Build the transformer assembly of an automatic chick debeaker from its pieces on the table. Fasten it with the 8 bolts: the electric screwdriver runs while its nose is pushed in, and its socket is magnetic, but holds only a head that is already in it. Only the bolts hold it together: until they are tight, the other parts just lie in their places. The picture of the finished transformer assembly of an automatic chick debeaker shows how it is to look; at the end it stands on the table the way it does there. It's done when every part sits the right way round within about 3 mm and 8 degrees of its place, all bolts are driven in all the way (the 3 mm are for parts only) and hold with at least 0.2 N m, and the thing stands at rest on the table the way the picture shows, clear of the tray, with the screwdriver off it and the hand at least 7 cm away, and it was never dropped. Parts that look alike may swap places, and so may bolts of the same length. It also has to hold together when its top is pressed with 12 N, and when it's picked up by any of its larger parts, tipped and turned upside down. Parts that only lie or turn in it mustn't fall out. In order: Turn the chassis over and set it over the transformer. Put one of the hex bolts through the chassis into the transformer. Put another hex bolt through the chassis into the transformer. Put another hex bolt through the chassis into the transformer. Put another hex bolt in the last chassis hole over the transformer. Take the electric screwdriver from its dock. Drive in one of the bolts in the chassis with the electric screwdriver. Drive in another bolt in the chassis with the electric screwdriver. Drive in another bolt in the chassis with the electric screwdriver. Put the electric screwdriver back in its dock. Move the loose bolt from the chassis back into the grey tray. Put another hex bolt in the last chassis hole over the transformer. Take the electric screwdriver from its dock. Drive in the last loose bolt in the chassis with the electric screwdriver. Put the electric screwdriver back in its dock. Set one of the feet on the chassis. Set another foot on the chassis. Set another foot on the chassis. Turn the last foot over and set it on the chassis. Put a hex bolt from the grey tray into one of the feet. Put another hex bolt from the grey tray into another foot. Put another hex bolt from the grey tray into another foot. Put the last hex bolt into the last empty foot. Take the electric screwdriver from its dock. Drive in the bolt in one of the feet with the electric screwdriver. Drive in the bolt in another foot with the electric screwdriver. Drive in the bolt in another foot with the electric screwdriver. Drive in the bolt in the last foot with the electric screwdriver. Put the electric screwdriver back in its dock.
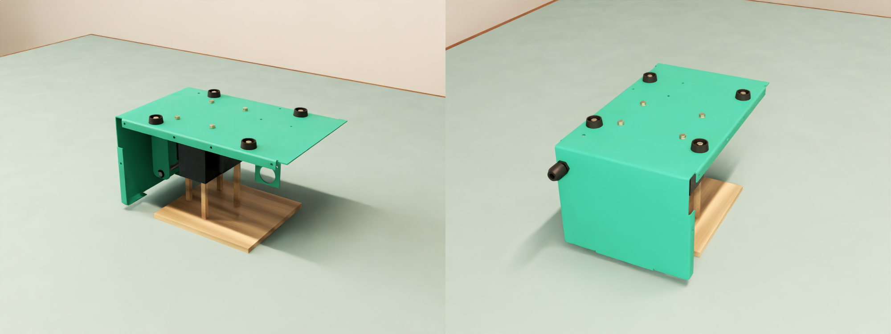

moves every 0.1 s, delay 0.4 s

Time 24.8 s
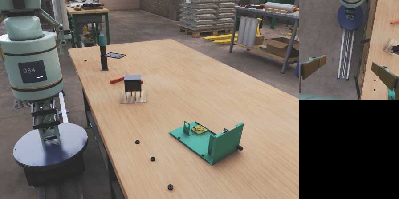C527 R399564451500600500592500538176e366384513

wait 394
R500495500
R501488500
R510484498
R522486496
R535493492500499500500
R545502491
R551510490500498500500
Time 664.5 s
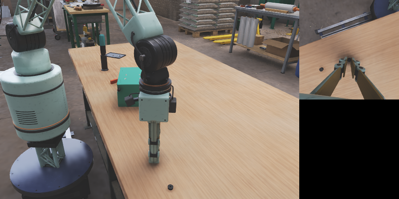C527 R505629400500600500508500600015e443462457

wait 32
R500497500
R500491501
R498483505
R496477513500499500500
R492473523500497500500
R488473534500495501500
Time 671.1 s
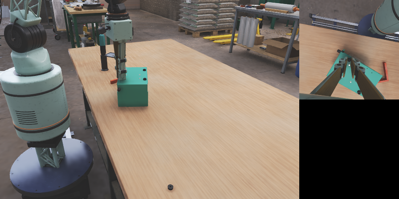C527 R469597499500600500457500590015e408414521

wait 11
R500501500501500500500
R500502500502500500500
R500503500
hold
R500502500
hold
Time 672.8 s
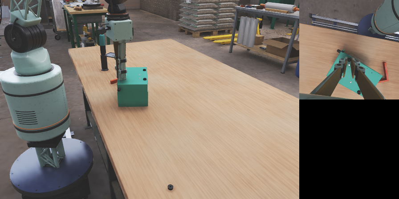C527 R469598499500600501457499590015e408414521

R500502500
R500500500
hold
hold
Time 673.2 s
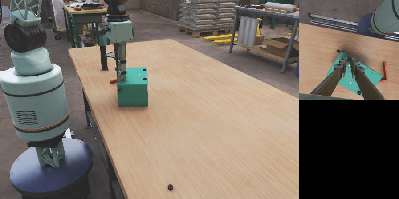C527 R469599499500600502457498590015e409414520

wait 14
R500500500500500500515
hold
hold
R500501500500500500485
R500501500500500500494
hold
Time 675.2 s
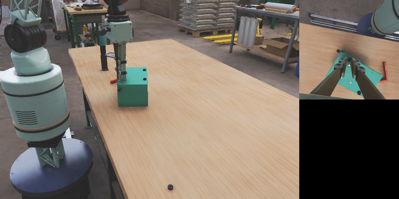C527 R469599499500600502457498590024e409414520

hold
hold
hold
hold
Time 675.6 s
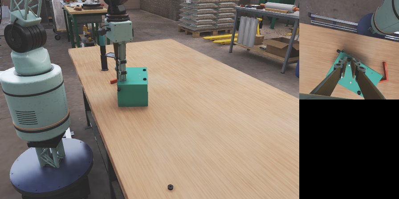C527 R469599499500600502457499590016e409414520

hold
hold
hold
hold
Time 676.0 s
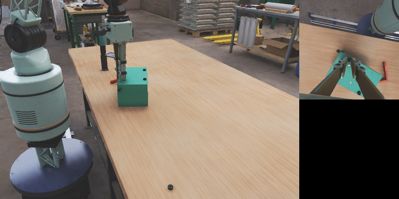C527 R469599499500600502457498590023e409414520

hold
hold
hold
hold
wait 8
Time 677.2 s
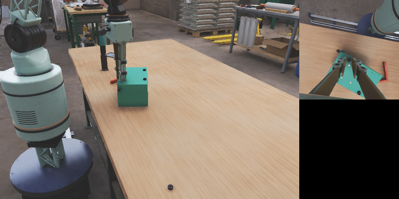C527 R469599499500600502457498590024e409414520

hold
hold
hold
hold
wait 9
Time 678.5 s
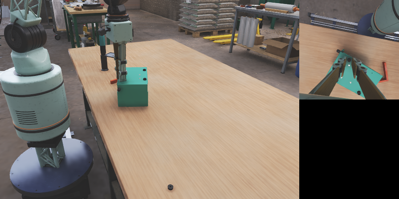C527 R469599499500600502457498590024e409414520

hold
hold
hold
hold
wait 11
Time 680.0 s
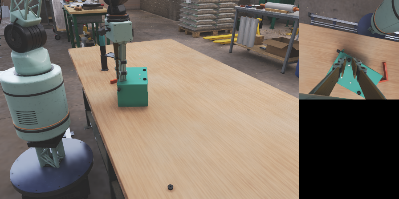C527 R469599499500600502457498590024e409414520

hold
hold
hold
hold
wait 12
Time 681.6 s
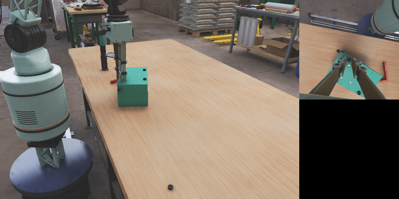C527 R469599499500600502457498590024e409414520

hold
hold
hold
hold
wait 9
